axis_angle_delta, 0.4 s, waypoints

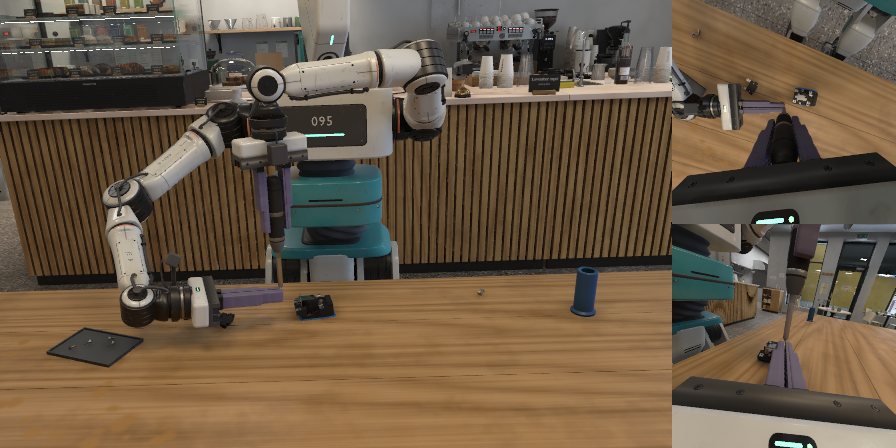R 425 -90 68, -34 94 -10, 94 34 0, 2. L 422 -81 216, -1 0 -100, -50 86 0, 31. Base. Camera 1406 72 552, -94 -4 -33, -3 100 -4

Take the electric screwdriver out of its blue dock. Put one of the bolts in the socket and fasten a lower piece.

right position: 0.0 0.0 0.2; rotation: 0.98 0.16 0.08 0.5; gripper: 0.0
left position: 0.0 0.0 -0.4; rotation: -0.33 -0.87 0.37 0.7; gripper: 2.1
base: 0.0 0.0 0.0
